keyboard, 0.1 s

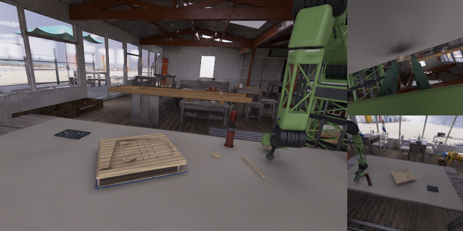R 501 354 807, 22 53 82, -95 -7 30, 31. Base. Camera 379, 1 26 96, 100 -5 0

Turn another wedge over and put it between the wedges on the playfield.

> a9 r3 s2 e3 j3 x31
